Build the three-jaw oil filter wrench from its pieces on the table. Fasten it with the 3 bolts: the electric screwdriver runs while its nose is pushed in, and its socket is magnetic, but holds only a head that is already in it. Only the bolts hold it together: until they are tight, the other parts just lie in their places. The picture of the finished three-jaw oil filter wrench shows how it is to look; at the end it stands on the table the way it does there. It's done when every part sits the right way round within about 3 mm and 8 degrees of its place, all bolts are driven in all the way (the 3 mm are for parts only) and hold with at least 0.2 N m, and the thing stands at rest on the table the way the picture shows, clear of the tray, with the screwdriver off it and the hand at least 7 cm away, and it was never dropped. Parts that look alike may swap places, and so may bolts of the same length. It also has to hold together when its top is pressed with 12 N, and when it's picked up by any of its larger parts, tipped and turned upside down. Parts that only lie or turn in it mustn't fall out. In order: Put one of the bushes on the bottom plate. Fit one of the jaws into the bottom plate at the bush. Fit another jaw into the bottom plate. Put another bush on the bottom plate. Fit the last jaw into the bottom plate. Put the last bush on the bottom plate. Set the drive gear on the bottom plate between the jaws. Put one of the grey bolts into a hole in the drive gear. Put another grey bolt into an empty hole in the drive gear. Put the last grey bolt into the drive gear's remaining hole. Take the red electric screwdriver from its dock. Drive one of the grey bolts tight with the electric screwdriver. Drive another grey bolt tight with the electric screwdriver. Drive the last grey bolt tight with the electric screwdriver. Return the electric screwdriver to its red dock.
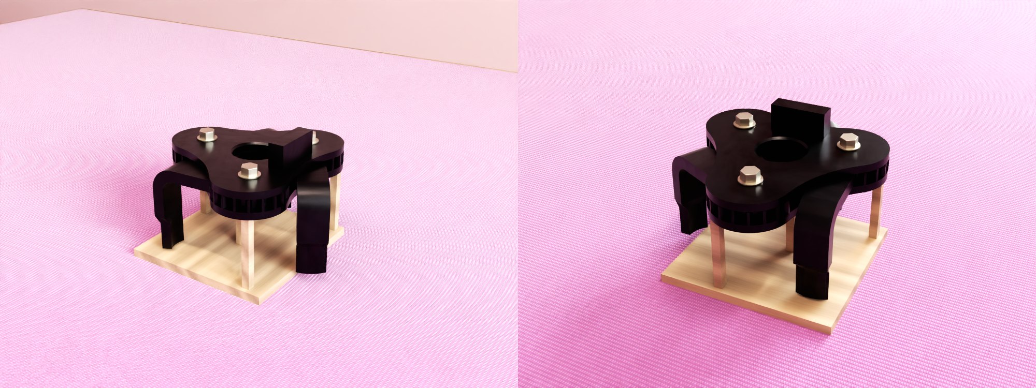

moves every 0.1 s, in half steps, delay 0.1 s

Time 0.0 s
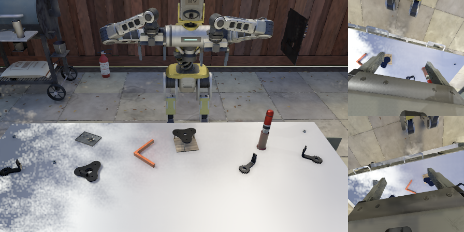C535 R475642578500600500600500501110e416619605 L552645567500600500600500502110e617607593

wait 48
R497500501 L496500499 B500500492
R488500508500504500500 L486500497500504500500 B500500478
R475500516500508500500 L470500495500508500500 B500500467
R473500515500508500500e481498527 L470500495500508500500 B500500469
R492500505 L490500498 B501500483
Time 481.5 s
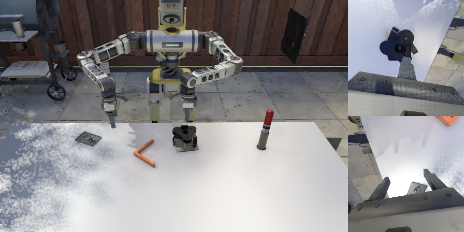C535 R422707529506600500508500400090e384649593 L518697522500600500502500600000e577644565

R407524481500504496500
R407524481500504496500
R407524481500504496500
R415522482500504496500
R427518484501504496500
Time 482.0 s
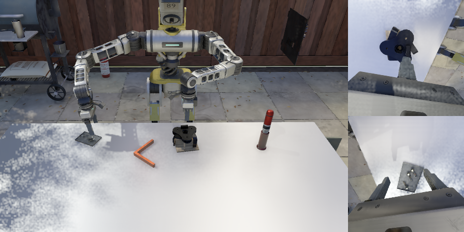C535 R396714524511599500504500400090e383651594 L518697522500600500502500600000e577644565

R445514487501502498500
R464510493
R482504497
hold
R501500498
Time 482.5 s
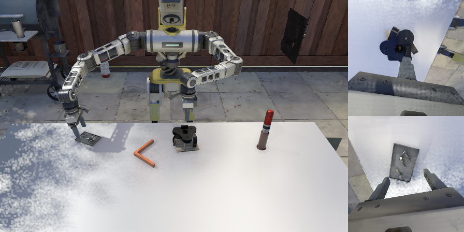C535 R385717522513599501503501400090e385652592 L518697522500600500502500600000e577644565

hold
hold
hold
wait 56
R500500500500500500460
R499502504499498502460
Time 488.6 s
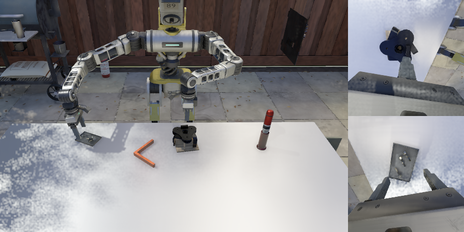C535 R385717521513599501503500400082e385652592 L518697522500600500502500600000e577644565

R495506509499492504460
R489514517498480510465
R486520525498470516500
R489518524498472516500
R491512518498480512500
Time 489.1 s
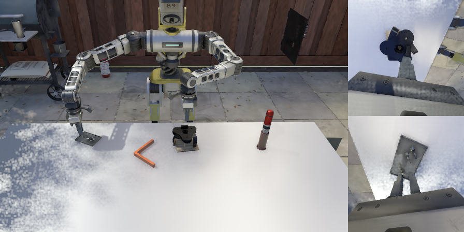C535 R382720526502600500521500402017e382652597 L518697522500600500502500600000e577644565

R494508510500488506500
hold
R500500500500498500500
hold
hold
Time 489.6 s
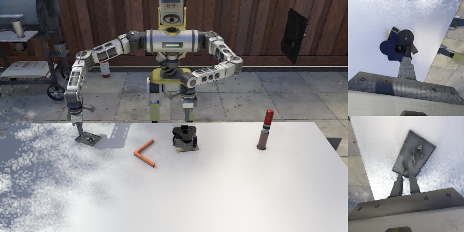C535 R382721527500600500527500404017e381652598 L518697522500600500502500600000e577644565

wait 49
R502500501
R507506503500496500500
R515514506500490500500
R517522507500486500500
R517526507500486500500
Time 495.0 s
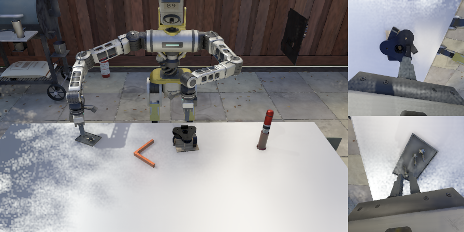C535 R384724528500600500533500406017e381652598 L518697522500600500502500600000e577644565

R511526504
R506522502
R502514501
hold
hold
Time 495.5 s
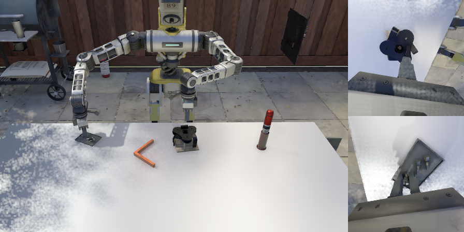C535 R386729529500600500536500407017e381654598 L518697522500600500502500600000e577644565

R498500499499500502483
hold
hold
R500500500
hold
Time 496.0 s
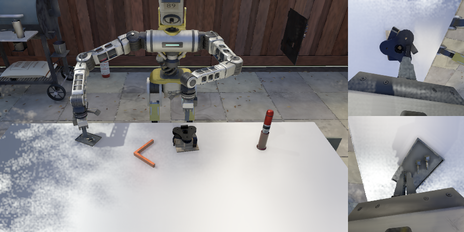C535 R386729529499600500536500407005e381654598 L518697522500600500502500600000e577644565

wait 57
R500498500
R500488500
R503474499
R514456501501512496500
R531442503503530493500
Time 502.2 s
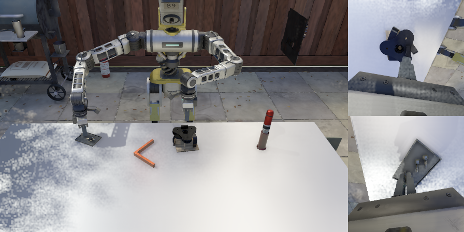C535 R387723529500600500533500406005e380652599 L518697522500600500502500600000e577644565

R560444506502554488500e494478504
R585452507504574484500
R597462510508584484500
R600470509511586483500
R603474510514588482500
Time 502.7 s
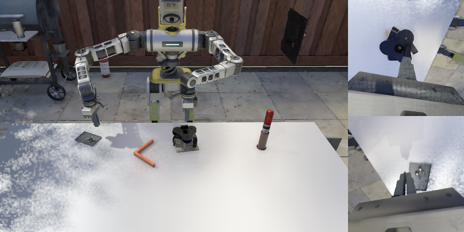C535 R409711531513599500467505406005e380649599 L518697522500600500502500600000e577643565

R604474513516588481500
R603472512520586482500
R601472509522586481500 L500500500500500500524
R601474509524586482500e512500479 L497496503500492504500
R601474509528584483500 L495492507501480509500
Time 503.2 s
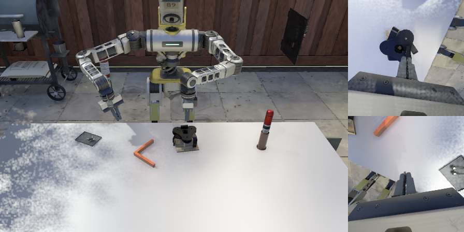C535 R438703534531595500412528462005e382650595 L518696522499600500500500600024e577643565

R601472509531582482500 L494484515502462516500
R600470509535582481500 L491476522506446524500
R598472508537582482500 L487468527509432531500
R598474508539580483500 L483464532516422536500
R598474508543578483500 L483462532522420537500
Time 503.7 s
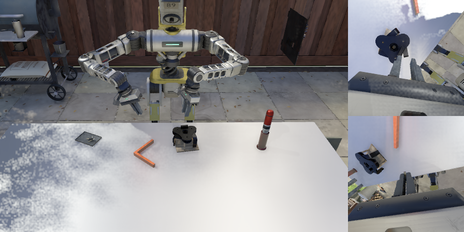C535 R465696536546589500420541544005e389652587 L515689529475597499449487585024e588646569

R600472509545578483500e531500465 L483460532529422537500
R597472510547576484500 L483460532535424537500
R594472511550572483500 L482458534537426536500
R588472511547566484500 L485462533539434532500
R578476509542556486500 L487470529538446530500
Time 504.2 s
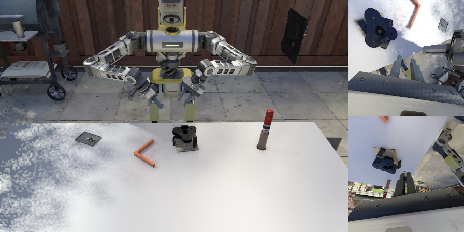C535 R492688539560580501476517596005e398653578 L511678538444583499419446525024e599650577

R555484507532540489500 L490478520530462522500
R533490504522526493500 L493486512520476514500
R514496501510512495500 L496492505510488506500
R506500500503504499500
R500500500
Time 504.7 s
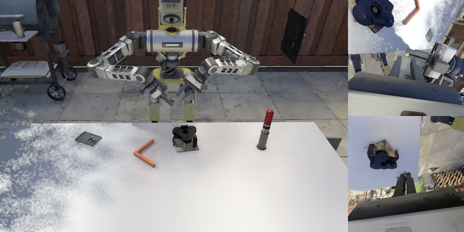C535 R501686540565576500498501600005e402653575 L509675541435576499424435498024e602652580

hold
hold
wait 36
L494506500
L486514499499502502493
L479520498
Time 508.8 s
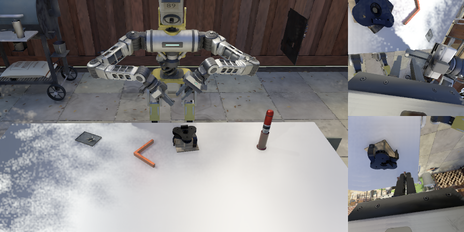C535 R500685540564576500498501600005e402653575 L508676540435576499424435499024e601653579

L475522497499502502500
L477520498
L483518500
L489512500
hold
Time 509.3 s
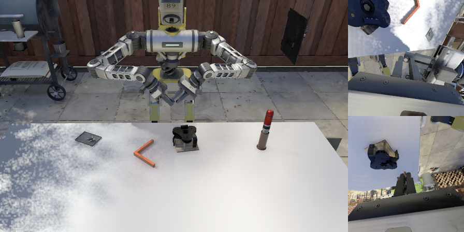C535 R500685540564576500498501600005e402653575 L502681540434575500425434500017e598655577

hold
hold
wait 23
L500500500500500500483
hold
hold
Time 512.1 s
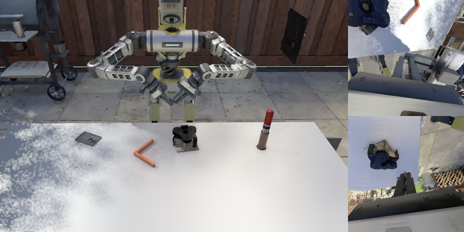C535 R500685540564576500498501600005e402653575 L502681540434575500425434500009e598655577

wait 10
R500500500500500500514
R500500500500500500513
hold
hold
R498498499
R494490500
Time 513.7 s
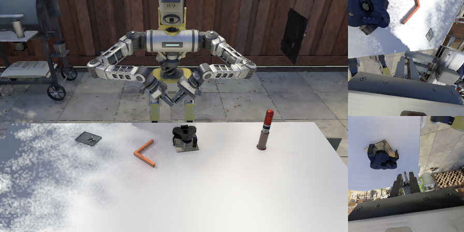C535 R500685540564576500498501600018e402653575 L502681540434575500425434500009e598655577

R486480499
R477472499
R477472499
R483480500
R491488501
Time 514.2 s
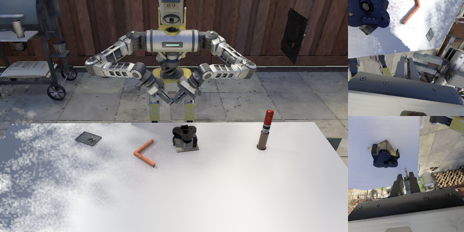C535 R496680540565576500498501600018e399650577 L502681540434575500425434500009e598655577

hold
hold
hold
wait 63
R498500499500500500495
R490504498499500502500 L503502497495504496500
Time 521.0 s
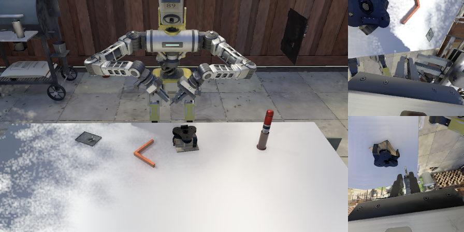C535 R495679540564576500498501600018e399650577 L502681540434575500425434500009e598655577

R477510498499498504500 L508504495490512492500
R457520494499498508505 L518508488481524484500
R433530489499498514500 L526512478471538476500
R414538484497496518500 L532512472466552467500
R402544481496496520500 L539514470465562463500
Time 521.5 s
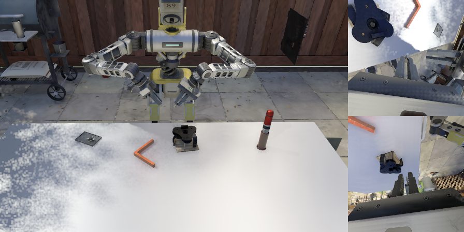C535 R480685538557582500496502600013e393650582 L508684536449586500419453535009e595651574

R398546480498496521500 L542516469468568462500
R398544480498496521500 L543518467470572461500
R400542482496496520500 L543520467477574461500
R401542483496496520500 L543524467481574460500
R403544484498496521500 L539530470489570463500
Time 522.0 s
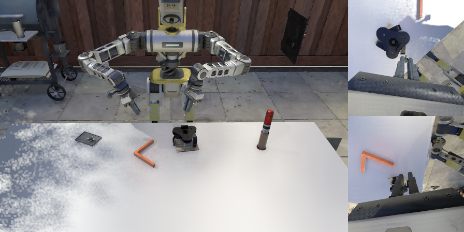C535 R452697532540592500491504600013e386649589 L520689527484599500454493589009e587644569

R403544484498494521500 L534536474493560467500
R401542485498494521500e488492515 L522536483495540479500
R400540487498496521500 L510530491497520490500
R399538484498496521500 L503518497
R399540484498496521500 L500506500500502500500
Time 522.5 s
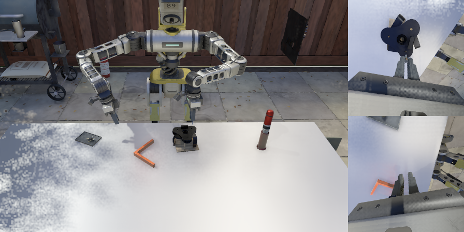C535 R425708528522598501486502599013e383649593 L525697523501600499485501599009e582644567

R400540482498496521500
R401540483498496521500
R409538486499496519500
R417534487499496519500
R438526489499496514500
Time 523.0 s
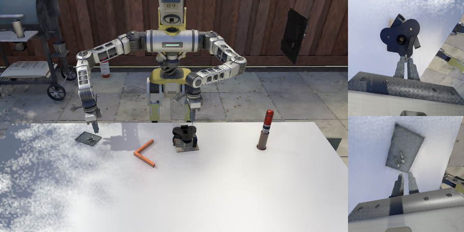C535 R399719524503600501482500598013e383650593 L525697523501600499485501599009e582645567

R462516492499498508500
R483508495
R494502498499500502500
hold
hold
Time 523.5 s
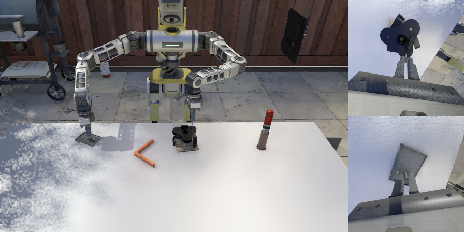C535 R393721523499600500480500598013e384651593 L525697523501600499485501599009e582645567

hold
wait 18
L499504497
L497512497
L495518496
L499520497
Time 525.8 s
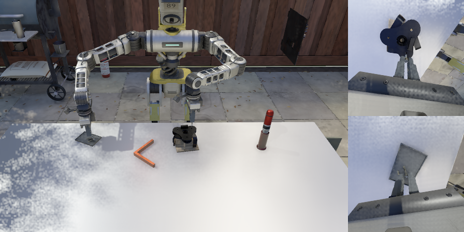C535 R393721523499600500481500598013e384651593 L524699522501600499485501599009e581646566

L500518500
hold
L500502500
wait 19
L500502500
L503506499
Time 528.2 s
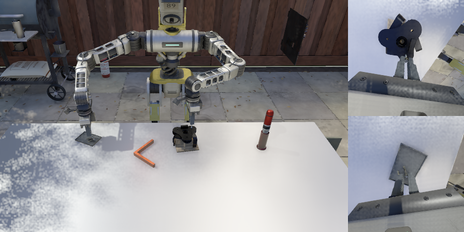C535 R393721523499600500481500598013e384651593 L524702522501600499485501599009e581647567

L503508499
L502508501
L500508500
L500510500
L500508500
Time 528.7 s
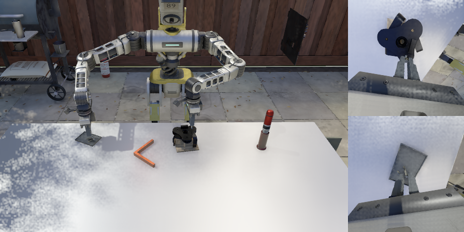C535 R393721523499600500481500598013e384651593 L525704522501600500485501599009e581648567

L500508500
L500508500
L500508500
L500508500
L500508500
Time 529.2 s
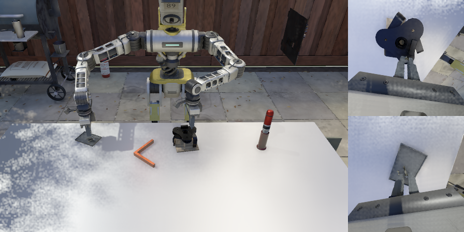C535 R393721523499600500481500598013e384651593 L525706522501600499485501599009e581649567

L500508500
L500508500
L500508500
L500506500
L502506501
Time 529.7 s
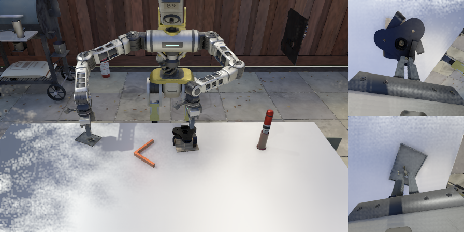C535 R393721523499600500481500598013e384651593 L524708522501600499485501599009e581650567

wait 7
L502504501
L502502501501500498515
L502500501501500498508
hold
hold
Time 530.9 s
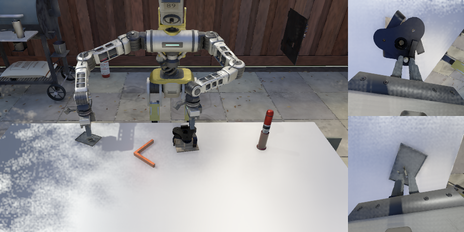C535 R394721523499600500480500598013e384651593 L525708522501600500485501599017e581650567

hold
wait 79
R497502501
R490508498500498500500
R484518496
R486526497
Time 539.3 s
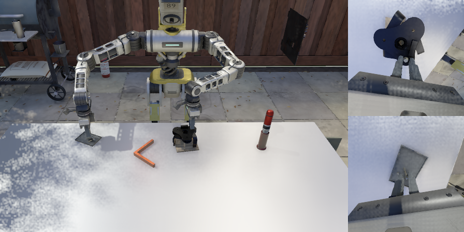C535 R392723523500600500480500598013e384652592 L525708522501600499485501599017e581650567

R488528498
R494524498
R501518498
hold
hold
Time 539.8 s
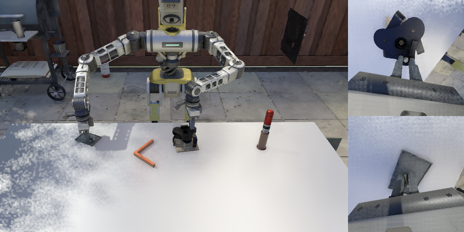C535 R390729522500600500480500598013e386654591 L525708522501600499485501599017e581650567

R500500500500498500487
hold
hold
hold
hold
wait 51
